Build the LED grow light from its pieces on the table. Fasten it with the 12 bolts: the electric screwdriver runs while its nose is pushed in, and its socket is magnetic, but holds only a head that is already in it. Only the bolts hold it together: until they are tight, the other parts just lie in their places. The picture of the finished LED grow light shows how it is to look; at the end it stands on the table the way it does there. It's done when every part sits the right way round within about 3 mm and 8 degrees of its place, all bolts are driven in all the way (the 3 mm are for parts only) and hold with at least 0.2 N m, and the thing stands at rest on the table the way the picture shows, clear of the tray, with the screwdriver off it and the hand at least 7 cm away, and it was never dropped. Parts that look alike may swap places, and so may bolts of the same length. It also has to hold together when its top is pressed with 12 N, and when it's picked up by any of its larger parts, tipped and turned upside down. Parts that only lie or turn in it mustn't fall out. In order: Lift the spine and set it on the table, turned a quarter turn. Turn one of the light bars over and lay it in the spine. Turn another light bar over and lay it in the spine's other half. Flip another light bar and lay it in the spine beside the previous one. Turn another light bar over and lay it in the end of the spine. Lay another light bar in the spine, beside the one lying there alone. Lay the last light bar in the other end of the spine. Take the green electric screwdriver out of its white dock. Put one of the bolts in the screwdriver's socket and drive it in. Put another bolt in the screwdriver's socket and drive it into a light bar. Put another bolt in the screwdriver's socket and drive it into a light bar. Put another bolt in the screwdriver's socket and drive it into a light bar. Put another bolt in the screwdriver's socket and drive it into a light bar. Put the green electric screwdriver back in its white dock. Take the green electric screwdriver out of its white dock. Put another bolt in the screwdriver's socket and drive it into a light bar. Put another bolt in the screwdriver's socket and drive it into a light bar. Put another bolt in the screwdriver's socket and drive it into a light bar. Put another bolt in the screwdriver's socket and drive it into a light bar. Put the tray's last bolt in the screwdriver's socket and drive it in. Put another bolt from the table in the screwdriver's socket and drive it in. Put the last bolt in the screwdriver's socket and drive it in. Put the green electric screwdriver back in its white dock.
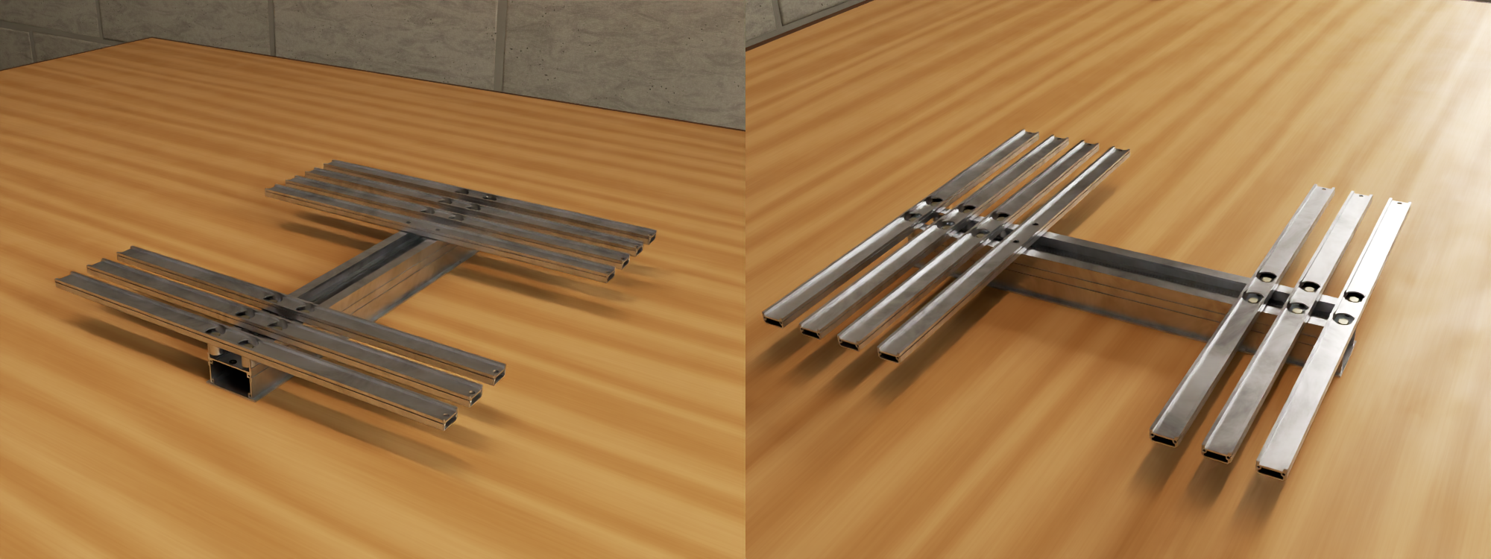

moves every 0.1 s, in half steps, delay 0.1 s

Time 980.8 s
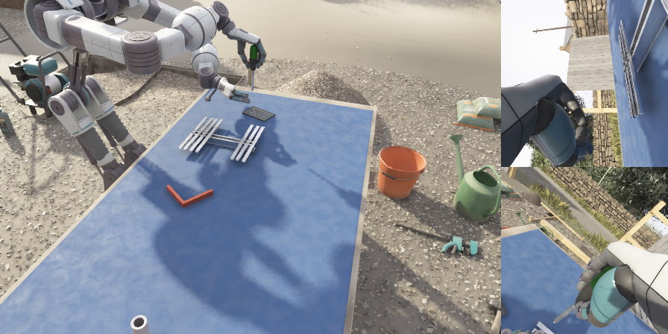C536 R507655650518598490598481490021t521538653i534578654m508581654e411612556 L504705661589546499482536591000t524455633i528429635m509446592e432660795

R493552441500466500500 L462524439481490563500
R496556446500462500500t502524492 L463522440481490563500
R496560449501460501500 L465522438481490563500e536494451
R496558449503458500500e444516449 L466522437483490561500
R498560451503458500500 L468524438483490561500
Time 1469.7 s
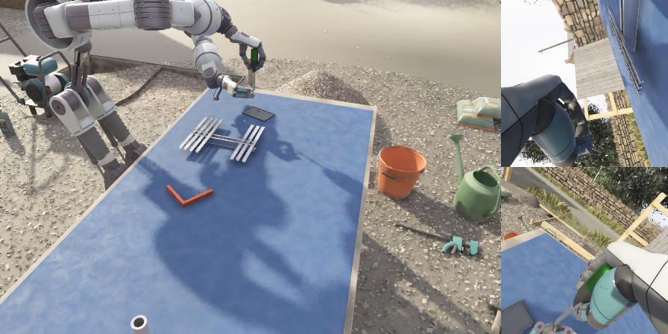C536 R510664673518598495596481481021t522535653i534577655m509577654e424583581 L512699673598517496499528596000t524450633i528435635m509446584e426658805

R500510500
hold
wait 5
Rt503528491
hold
hold
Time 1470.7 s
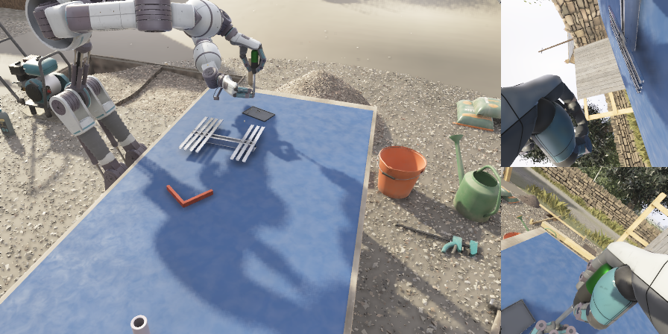C536 R510665673518598495596481481021t521535653i534577655m509577654e425584581 L512699673598517496499528596000t524450633i528435635m509446584e426658805

Rt504528491
R499500499499500499500
Re500494503
hold
hold
R500500500
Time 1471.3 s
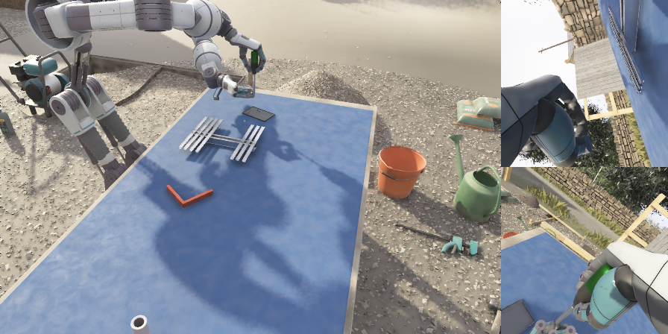C536 R510666673519598495596481481021t521535653i534577655m509577654e425583581 L512699673598517496499528596000t524450633i528435635m509446584e426658805

hold
hold
R500498500 Li500503498
hold
R500500500
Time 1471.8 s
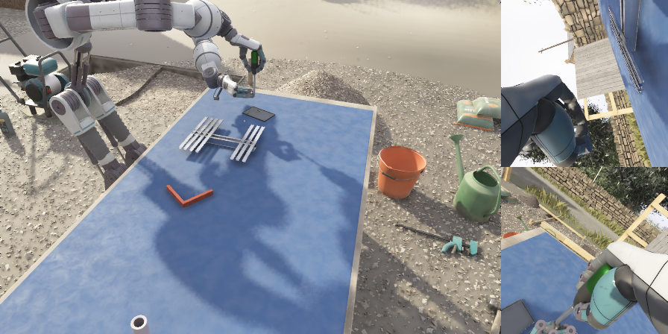C536 R510666673519598495596481481021t521535653i534577655m509577654e425583581 L512699673598517496499528596000t524450633i528435635m509446584e426658805

hold
R501500499
hold
R500498500
hold
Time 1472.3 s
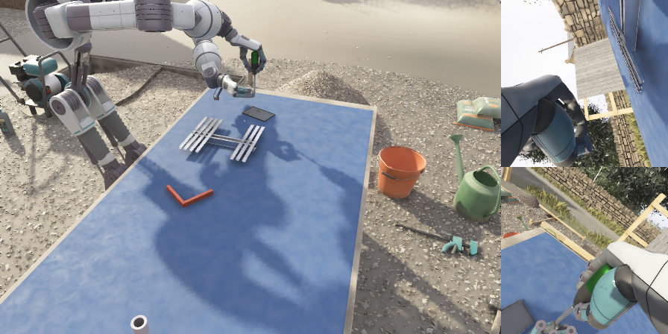C536 R510666673518598495596481481021t522535653i534577655m509577654e425584581 L512699673598517496499528596000t524450633i528435635m509446584e426658805

hold
hold
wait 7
R500500500500494500500
R499500499500484500500
R498498496500474500500
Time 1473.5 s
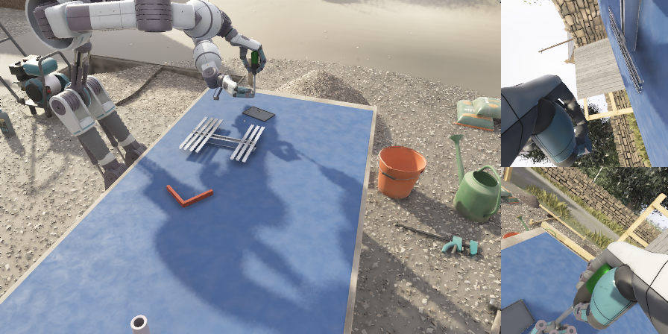C536 R510666673519598496597481486021t522535653i534577655m509577654e424584580 L512699673598517496499528596000t524450633i528435635m509446584e426658805

R498498496500468500500
R498498496501466499500e482498464
R499500499501466499500
R499498499500466500500
R501496499500466500500
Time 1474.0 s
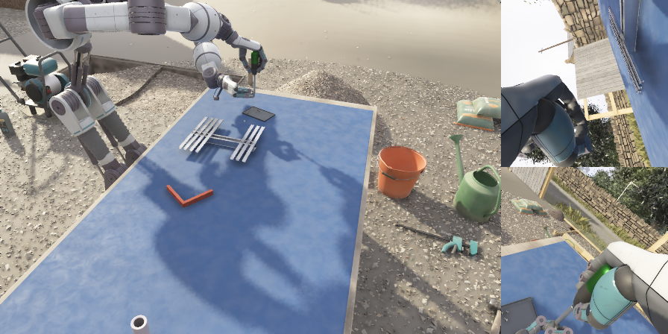C536 R510667673519598500598481511021t522535653i534577655m509577654e420584571 L511699673598517496499528596000t524450633i528435635m509446584e426658805

R500498497500468500500e484494474
R500500497503468500500
R500500497500466500500
R500498497500466500500e487484488
R499498499500466500500
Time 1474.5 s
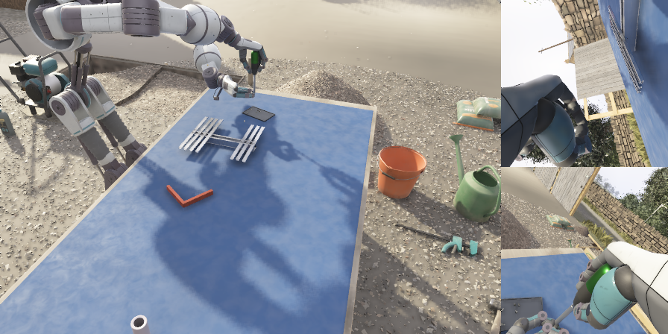C536 R510666673518598506589481541021t522535653i534577655m509577654e417582567 L512699673598517496499528596000t524450633i528435635m509446584e426658805

R500498497501468501500
R497506497501468501500e496474502 L497504500
R500502497501466501500
R501498499500466500500
R503494500500468500500
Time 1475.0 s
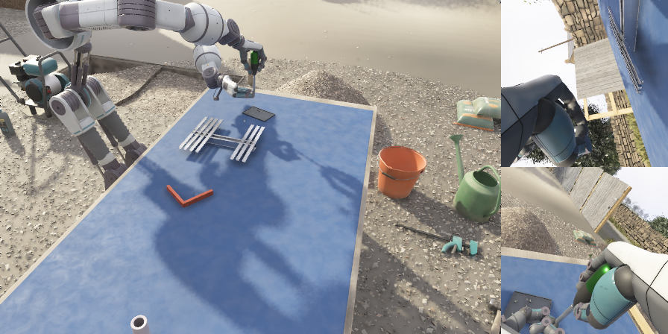C536 R510667673516598511576481562021t522535653i534577655m509577654e415575567 L511700673598517496499528596000t525450633i528435635m509446584e426658805

R501498499500468500500e501550482
R501502499501468501500
R501502496501466501500
R501504496501466501500
R501500499500466500500
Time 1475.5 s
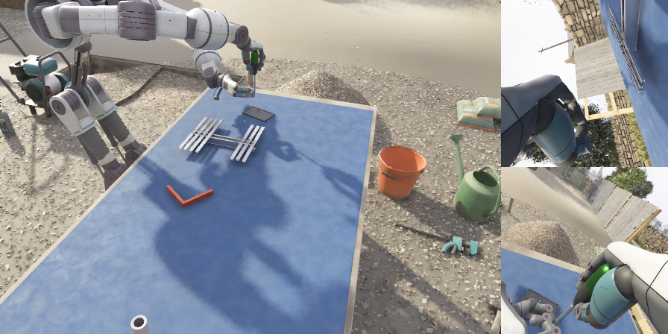C536 R510667672512598515553481583021t522535653i534577655m509577654e415593562 L511699673598517496499528596000t525450633i528435635m509446584e426658805

R501498501500468500500
R500498500500468500500
R500500500501468501500
R501500499501466501500
R503500500500466500500e518532528
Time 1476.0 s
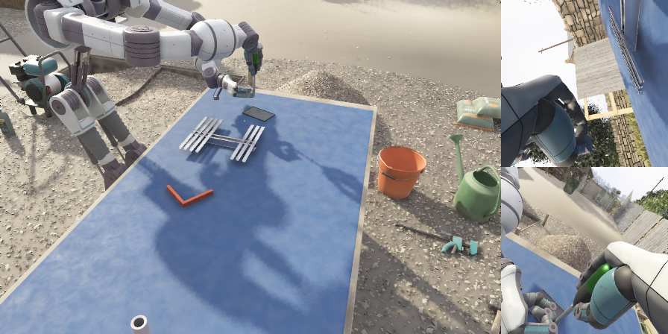C536 R510666672507598519527480594021t522535653i534577655m509577654e417609564 L511699673598517496499528596000t525450633i528435635m509446584e426657805

R501500501500468500500
R501498501499468501500
R501498501499468501500
R501498501499468501500
R501500501499468501500e523506543
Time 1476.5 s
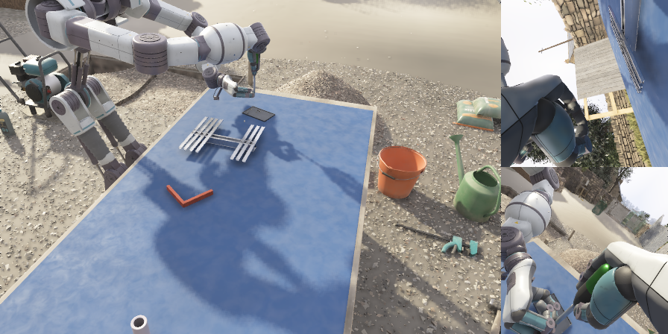C536 R510666672502598520499480598021t522535653i534577655m509577654e422615573 L511699673598517496499528596000t525450633i528435635m509446584e426658805

R503500500499468501500 Lt500498499
R501498501499472501500
R501496501497484500500
hold
R500492500
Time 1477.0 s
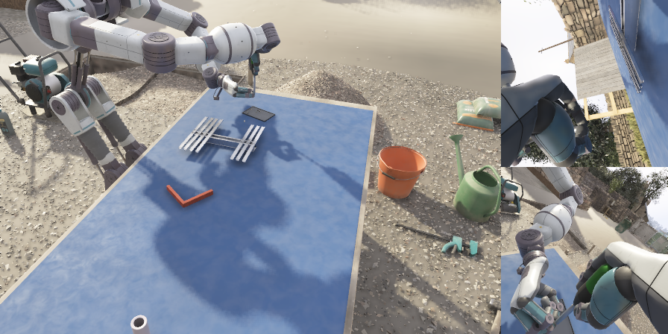C536 R511666672498598519481481596021t522535653i534577655m509577654e426616581 L512699673598517496499528596000t524450633i528435635m509446584e426658805

R499490499
R500488500
R500484500
R499476501 Lt500496498
R499470501e500482500 Lm500499499
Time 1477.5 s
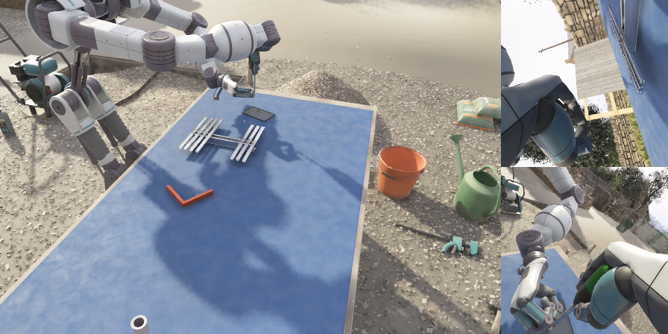C536 R511663672498598519481481596021t522535653i534577655m509577654e426614580 L512699673598517496499528596000t524450633i528436634m509446584e426658805

R499474501 Lt501495498i501503499m500499498
R500482500 Lt501495497i501504498m500499497
R500492500501500501500 Lm500500497
Lm500500498
hold
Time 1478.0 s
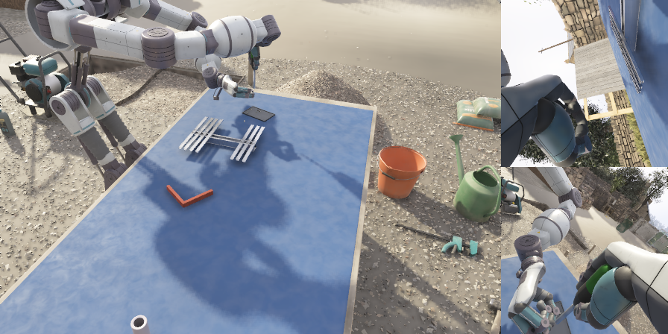C536 R511659673497598519481481596021t522535653i534577655m509577654e426612581 L512699673598517496499528596000t524449633i528436635m509445580e426658805

Lm500500499
hold
hold
hold
hold
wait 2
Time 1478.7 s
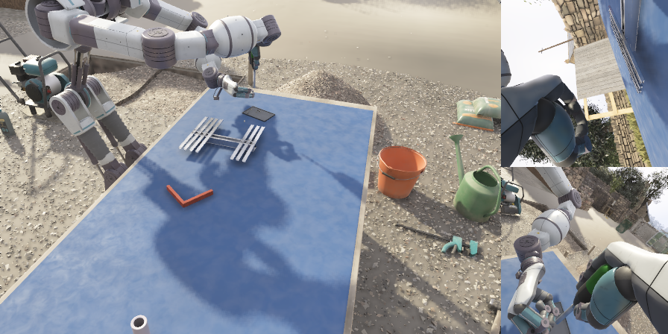C536 R511659673497598519481481596021t522535653i534577655m509577654e426612581 L512699673598517496499528596000t524449633i528436635m509445579e426658805

hold
hold
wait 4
R500496497 Lt501491495i501508496m500500501
R500490492 Lt502485491i502513492m500500502
R501482482 L499502499499500501500
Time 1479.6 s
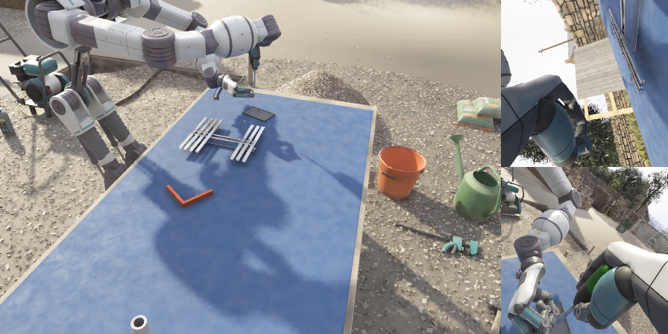C536 R511659672497598519481481596021t522535653i534577655m509577654e426612580 L512699673598517496499528596000t524449633i528436635m509445580e426658805

R499472469e492482482 L493502493497498506500t502489494i502509495m500500502
R497468453 L487504485496498513500t501491495i501507496m500500502
R492468432 L478506474494496524500t500497497i499502498m500501505
R485480420500502500500e471490443 L471512461490494534500t500504499i498495500m500500507
R479494414500506500500 L460516449486490544500t500508500i498491501m500500508
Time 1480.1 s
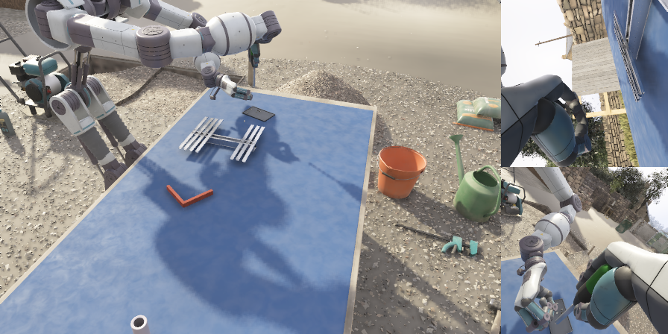C536 R509653659498598519482481596021t522535653i534577655m509577654e422609572 L508701669595532498492532594000t524449632i529436634m509445586e428659802

R478508421500512500500 L456520442485490551500m500500507e533504459
R480520434500520500500 L454520438485490557500i499496501
R481530447500528500500e450508431 L454522441482488560500i499499500
R483540457501534501500 L451528441482488560500
R486540462501538501500 L456526442482488560500
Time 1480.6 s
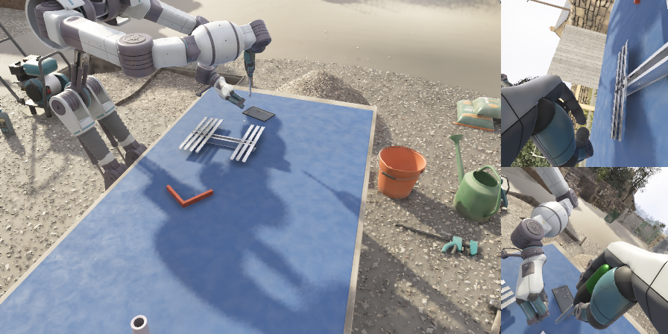C536 R504660642502598519504481598021t522535653i534577655m509577654e410611554 L494710652565576497464535586000t524456633i527428635m509446593e436660792

R488544466500540500500 L457524440482490560500e528502452
R489542468500540500500 L457524440482490560500
R491542469501540499500e450496451 L457526440482488560500
R488544469501540499500 L457532443483488559500
R489544468501540499500 L462530445483490556500
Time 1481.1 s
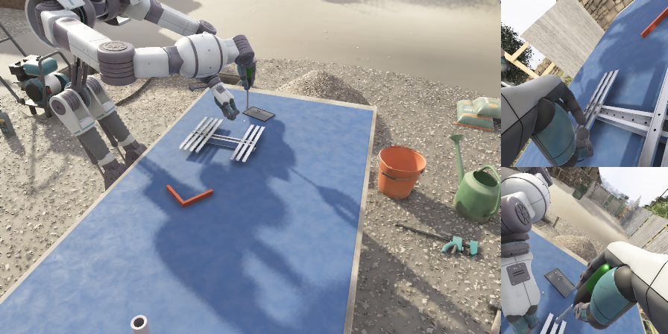C536 R502670635508598517535481592021t522535653i534577655m509577654e397612541 L482717638525596489442524578000t524456633i527428635m509446593e441663780

R488542466500540500500 L465532450485492549500
R489542468499540499500e464474469 L471534461487492540500e503516473
R489540471499540499500 L478536474490494529500
R489542471499540499500 L488532486493496516500
R488540472500536500500e484454488 L493526493497498509500
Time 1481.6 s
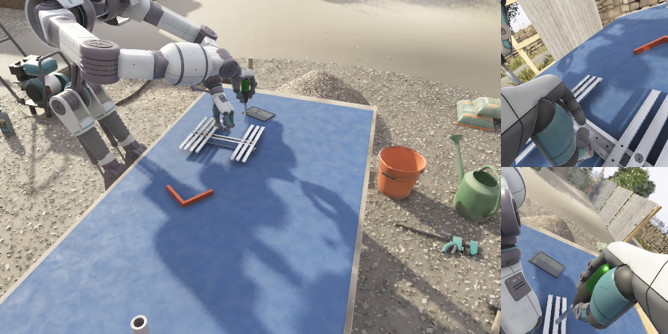C536 R500683626513598513567482572021t522535653i534577655m509577654e389606534 L474727629495598480432511572000t524456633i527428635m509446593e442667773

R491532475500530497500 L497516497
R494524480500524497500t505528491 L500510500
R495518487500516500500
R497508494500510500500
hold
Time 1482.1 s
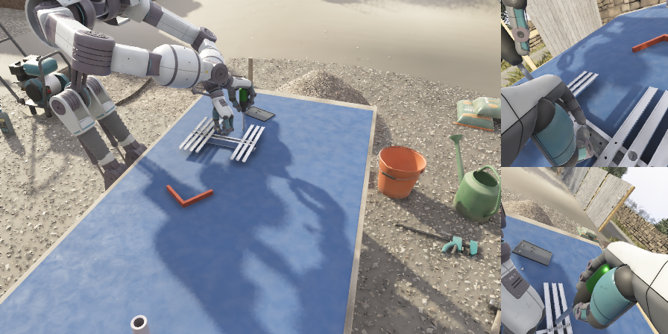C536 R498688622516598511577481560021t522535653i534577655m509577654e387600532 L474729628494598480431511572000t524456633i527428635m509446593e441668772

Rt504528491
hold
hold
hold
hold
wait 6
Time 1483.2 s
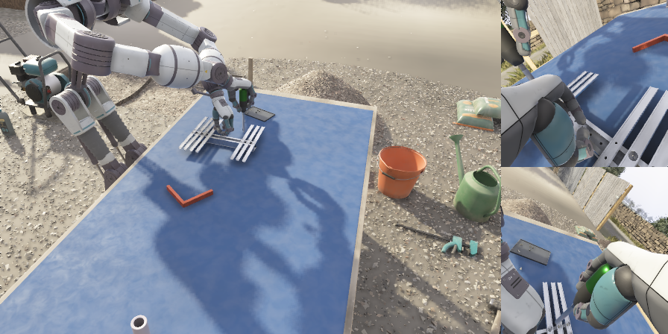C536 R499688622516598511577481560021t522535653i534577655m509577654e387600532 L474729629494598480431511572000t524456633i527428635m509446593e441668773

hold
hold
hold
hold
hold
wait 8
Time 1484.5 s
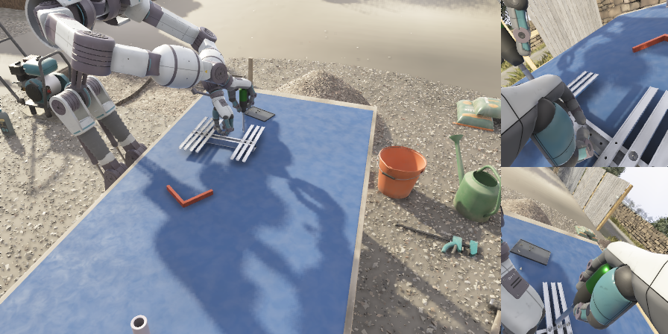C536 R499688622516598511577481560021t522535653i534577655m509577654e387600532 L474729629494598480431511572000t524456633i527428635m509446593e441668773

Rt503528491
hold
hold
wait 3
Rt504528491
hold
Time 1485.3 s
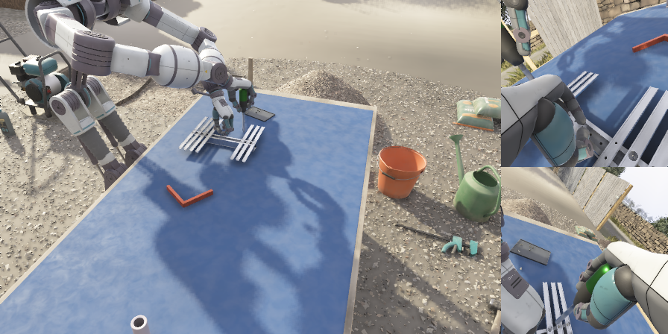C536 R499688622516598511577481560021t522535653i534577655m509577654e387600532 L474729629494598480431511572000t524456633i527428635m509446593e441668773

hold
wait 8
R500500500
R500506500
R500510500
R500510500
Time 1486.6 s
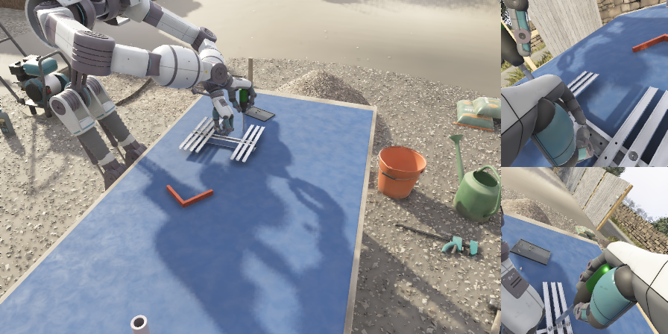C536 R499689622516598511577481560021t522535653i534577655m509577654e387601532 L474728629494598480431511572000t524456633i527428635m509446593e441668773

R500510500
R500510500
R500510500e506498503
R500508500
R500510500
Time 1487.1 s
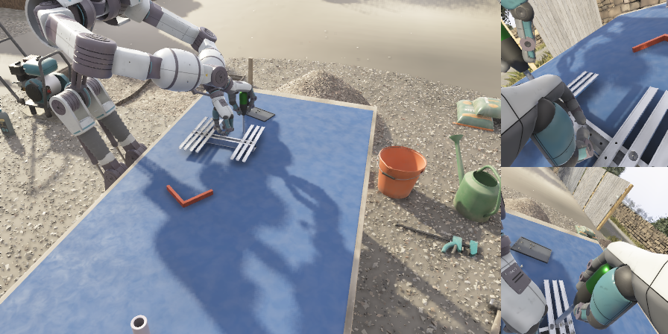C536 R499692622516598511577481560021t522535653i534577655m509577654e388602533 L474729628494598480431511572000t524456633i527428635m509446593e441669773

R501508501
R500510500
R499510501499500501500 L499500499
R500510500
R501510501
